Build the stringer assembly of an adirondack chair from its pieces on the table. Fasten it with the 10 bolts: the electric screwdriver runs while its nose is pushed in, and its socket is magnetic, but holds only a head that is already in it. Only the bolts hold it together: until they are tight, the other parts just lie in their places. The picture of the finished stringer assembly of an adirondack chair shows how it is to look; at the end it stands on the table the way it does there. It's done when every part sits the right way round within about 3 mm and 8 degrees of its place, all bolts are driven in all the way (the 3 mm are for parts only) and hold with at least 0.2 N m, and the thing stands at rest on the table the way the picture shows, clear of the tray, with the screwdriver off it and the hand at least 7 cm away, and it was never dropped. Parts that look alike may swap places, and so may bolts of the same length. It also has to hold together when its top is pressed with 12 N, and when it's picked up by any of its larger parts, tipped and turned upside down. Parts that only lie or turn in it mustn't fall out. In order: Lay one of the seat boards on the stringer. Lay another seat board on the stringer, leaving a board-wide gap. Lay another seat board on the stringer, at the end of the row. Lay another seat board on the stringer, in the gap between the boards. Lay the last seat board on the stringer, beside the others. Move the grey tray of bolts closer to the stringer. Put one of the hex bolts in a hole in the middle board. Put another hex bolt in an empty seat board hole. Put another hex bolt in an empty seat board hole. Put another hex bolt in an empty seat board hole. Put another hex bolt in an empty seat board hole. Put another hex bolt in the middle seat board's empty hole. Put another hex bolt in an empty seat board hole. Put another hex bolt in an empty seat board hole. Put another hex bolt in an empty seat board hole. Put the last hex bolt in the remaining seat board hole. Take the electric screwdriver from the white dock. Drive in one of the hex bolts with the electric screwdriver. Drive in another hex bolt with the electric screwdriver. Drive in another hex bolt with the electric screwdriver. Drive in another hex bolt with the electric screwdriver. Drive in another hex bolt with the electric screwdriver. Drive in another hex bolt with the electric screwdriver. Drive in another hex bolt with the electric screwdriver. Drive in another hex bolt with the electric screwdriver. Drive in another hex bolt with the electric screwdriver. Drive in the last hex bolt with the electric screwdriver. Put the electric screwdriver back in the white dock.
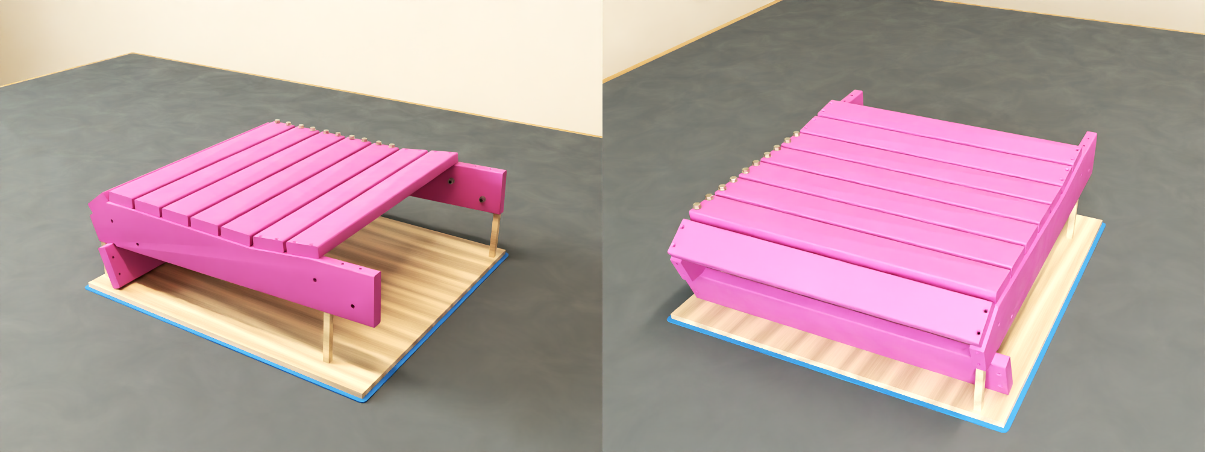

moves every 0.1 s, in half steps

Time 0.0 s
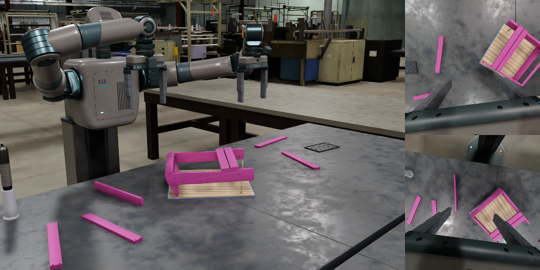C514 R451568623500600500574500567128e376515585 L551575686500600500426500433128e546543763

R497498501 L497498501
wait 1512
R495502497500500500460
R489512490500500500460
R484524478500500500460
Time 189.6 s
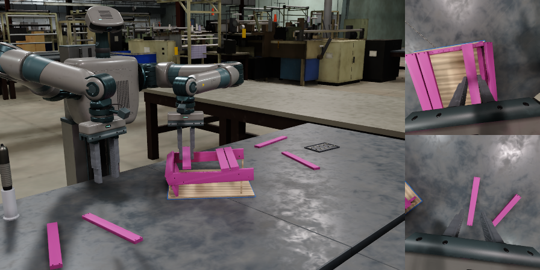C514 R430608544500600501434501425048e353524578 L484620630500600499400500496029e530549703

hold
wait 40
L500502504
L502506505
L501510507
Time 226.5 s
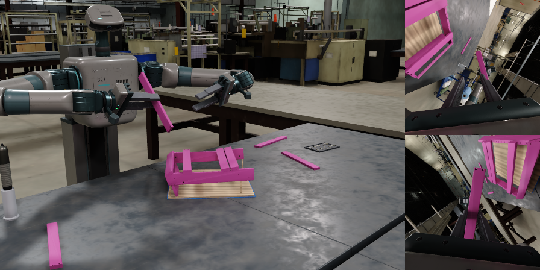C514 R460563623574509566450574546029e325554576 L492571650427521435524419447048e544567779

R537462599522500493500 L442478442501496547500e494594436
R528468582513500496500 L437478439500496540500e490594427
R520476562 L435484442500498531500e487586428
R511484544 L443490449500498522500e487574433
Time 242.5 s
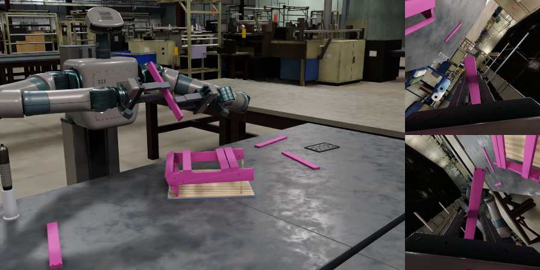C514 R466557640574500567453570553048e334556575 L473568632427499432549430449029e542588758

R468496470 L499498502
R450496457
R433498437498500499500 L505498507499500497500
R423500418496500500500 L513500513499500493500
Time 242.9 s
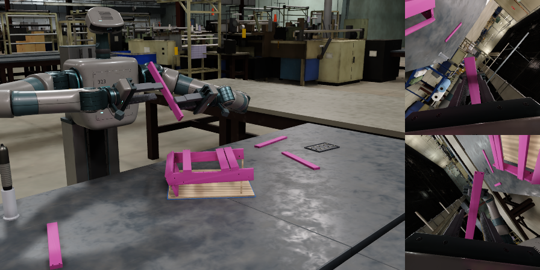C514 R459557633575500567453571553048e326556576 L473568632427499432549429449029e542588758

R420504401491500504500 L525502517500500487500
R426508389487500507500 L531506518500502478500
R436514383483500512500 L535510515499502466500
R446522376478498516500 L537514512499504457500
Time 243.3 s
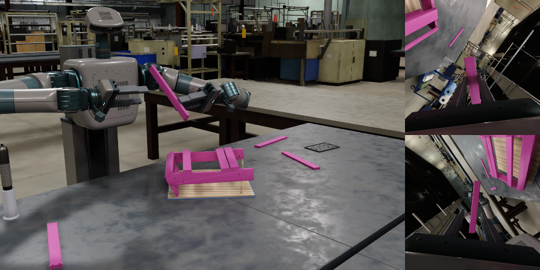C514 R448558616575507566451572548048e314554580 L478569634427508432539424449029e543585761

R457528373472498520500 L537518507500504451500
R468532369466498523500 L532520503499506448500
R476532369462498526500e531454491 L530520499500508446500
R484532373459496528500 L528520498500510446500
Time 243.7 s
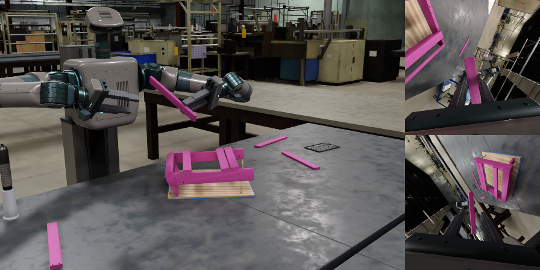C514 R443563596572526564442573535048e313550580 L483573634429527435516416448029e545576760

R487532379459496528500 L527520496500512446500
R488536386458496530500 L524522497502514447500
R486538390458494530500 L523524494502516447500
R484540393457494532500 L523524494504516448500
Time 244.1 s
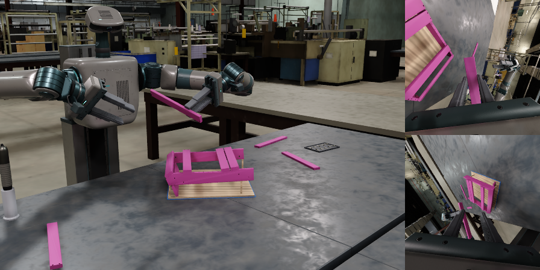C514 R441569578564549558430569518048e321543578 L486576633435547440488416448029e546567756

R478538397457492532500 L522524493503518450500
R475540402457492532500 L522524493505520451500e498450450
R470540404457492532500e563456496 L522526493505522451500
R466542402457490532500 L521526490505524451500
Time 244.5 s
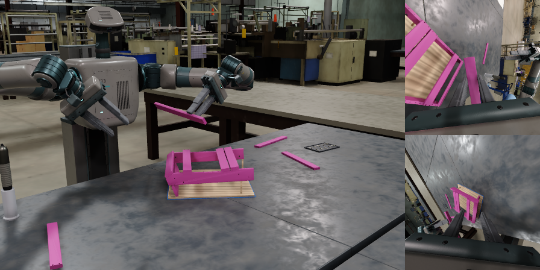C514 R437575562552571548419559501048e330537577 L490581632444564448461424449029e546560748

R458544401457490532500 L521526490506526452500
R453544402459488533500 L519528489508526453500
R446546403460488534500 L519530489510528454500
R441544405461488532500 L519532489510528454500
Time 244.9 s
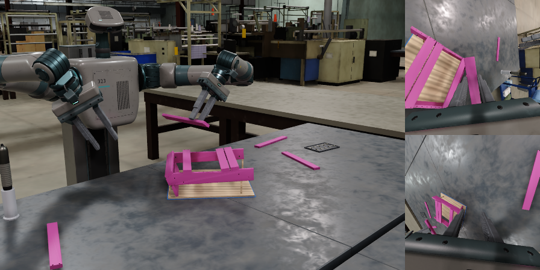C514 R430582547537586534411544485048e337532577 L493585630455579458436439453029e544553739

R436546405461488532500 L518536491511530456500
R432548405464488531500 L519538489513530457500
R428552403466488532500e538492499 L518540491515532458500
R427554400467488530500 L519542489515534461500
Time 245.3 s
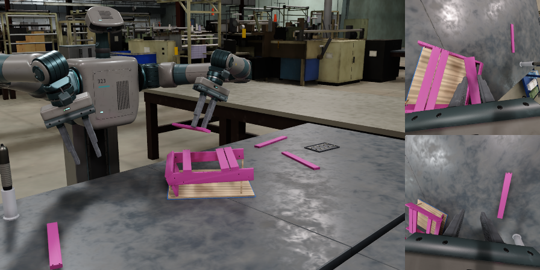C514 R419590532521596519407525473048e342531577 L496592628468590470417458462029e542549729

R426556398469490529500 L516546490515534461500
R431558398473490527500 L516550490517534462500
R435558402477492524500 L517554488519536463500
R444558411481492520500 L518560487521536463500
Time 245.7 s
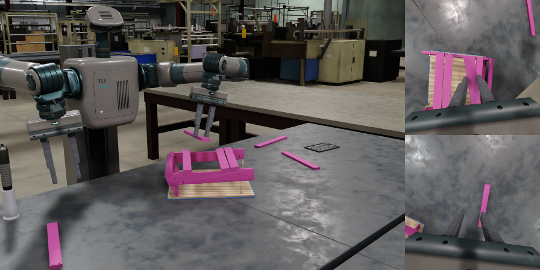C514 R409599516507600507406509467048e347532576 L498600626483597484405479476029e537546719

R455552421484494514500 L518568487521534468500
R465544433488496510500 L518574491520532470500e465506433
R477534448492496507500 L513576496516526477500
R486524461 L511574496514520482500
